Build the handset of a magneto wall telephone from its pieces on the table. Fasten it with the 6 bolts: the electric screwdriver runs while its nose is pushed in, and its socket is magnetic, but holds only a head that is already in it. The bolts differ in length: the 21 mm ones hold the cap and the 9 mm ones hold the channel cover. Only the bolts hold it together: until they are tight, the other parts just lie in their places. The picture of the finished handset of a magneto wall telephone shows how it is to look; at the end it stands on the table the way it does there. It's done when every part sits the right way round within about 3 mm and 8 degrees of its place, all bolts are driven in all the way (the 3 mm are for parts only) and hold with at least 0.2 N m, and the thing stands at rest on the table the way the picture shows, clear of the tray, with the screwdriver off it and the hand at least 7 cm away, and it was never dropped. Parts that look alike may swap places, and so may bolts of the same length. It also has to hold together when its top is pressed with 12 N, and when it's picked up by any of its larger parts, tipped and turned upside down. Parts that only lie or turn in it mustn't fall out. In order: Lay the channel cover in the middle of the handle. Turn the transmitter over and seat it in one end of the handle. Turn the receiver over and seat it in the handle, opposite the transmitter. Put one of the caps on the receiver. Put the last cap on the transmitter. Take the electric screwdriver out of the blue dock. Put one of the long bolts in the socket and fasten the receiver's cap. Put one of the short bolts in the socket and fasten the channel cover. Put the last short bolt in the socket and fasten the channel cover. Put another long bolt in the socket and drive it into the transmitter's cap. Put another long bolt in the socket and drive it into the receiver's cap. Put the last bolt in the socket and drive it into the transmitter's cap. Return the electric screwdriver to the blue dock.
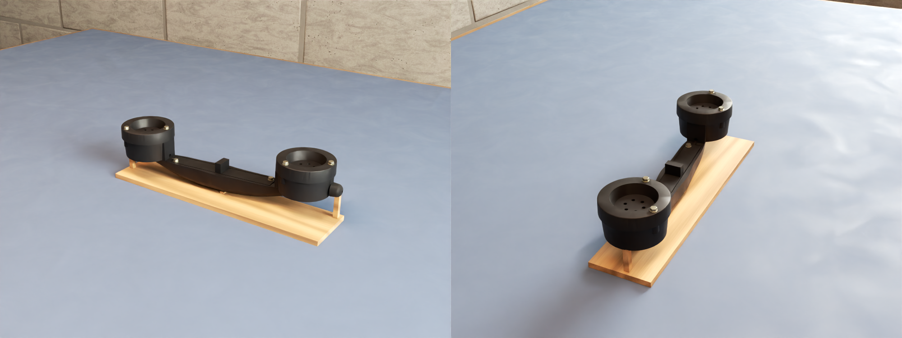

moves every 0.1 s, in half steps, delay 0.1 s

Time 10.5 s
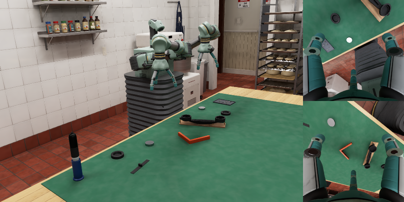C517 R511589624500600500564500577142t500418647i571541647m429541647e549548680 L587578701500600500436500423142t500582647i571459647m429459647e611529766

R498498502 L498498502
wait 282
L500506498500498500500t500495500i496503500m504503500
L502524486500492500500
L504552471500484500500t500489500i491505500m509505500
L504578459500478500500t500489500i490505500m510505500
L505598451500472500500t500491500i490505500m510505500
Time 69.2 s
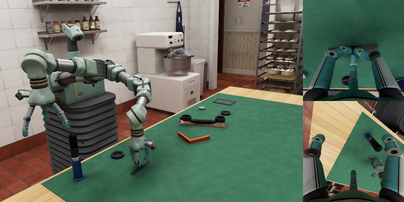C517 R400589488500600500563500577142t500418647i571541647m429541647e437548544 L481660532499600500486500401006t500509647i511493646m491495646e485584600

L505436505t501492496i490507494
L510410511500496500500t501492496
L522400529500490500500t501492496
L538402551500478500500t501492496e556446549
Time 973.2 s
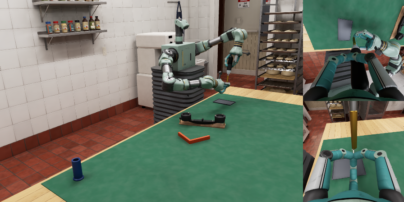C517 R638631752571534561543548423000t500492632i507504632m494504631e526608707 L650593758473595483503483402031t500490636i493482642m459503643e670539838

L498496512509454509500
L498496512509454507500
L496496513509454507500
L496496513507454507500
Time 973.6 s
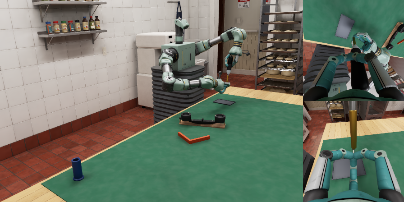C517 R638631752571534561543548423000t500492632i507504632m494504631e526607707 L649593759474594480530489405031t500490636i493482642m459503643e671538841

L496496513507454509500
L496496513507454509500
L494494511507452509500
L492496511507454507500
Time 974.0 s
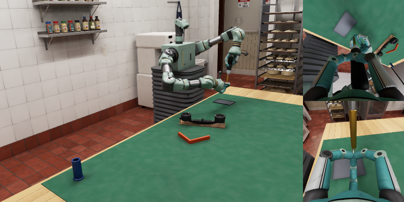C517 R638631752571534561543548423000t500492632i507504632m494504631e526607707 L649593761475594478555495417031t500490636i493482642m459503643e672537844

L491496509507454507500
L494496511509454509500
L495496509509454509500
L493496509509454509500
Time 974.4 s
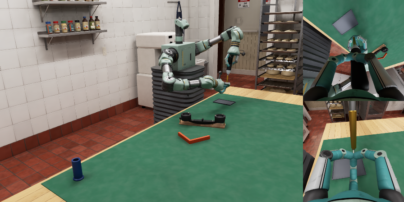C517 R638631752571534561543548423000t500492632i507504632m494504631e526607707 L648593762477594476575502434031t500490636i493482642m459503643e672536846

L493496509507454507500
L493494507505464505500
L497490507
L501488504500492502500
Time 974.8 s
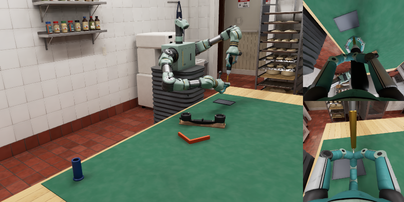C517 R638631752571534561543548423000t500492632i507504632m494504631e526607707 L647593763479595475589507455031t500490636i493482642m459503643e672535847

L503484504
L503480506
L501474508
L501478508
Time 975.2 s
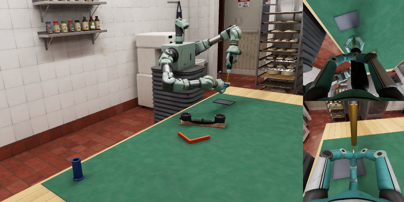C517 R638631752571534561543548423000t500492632i507504632m494504631e526607707 L647591763479595475590508456031t500490636i493482642m459503643e672534847

hold
L501492504
hold
hold
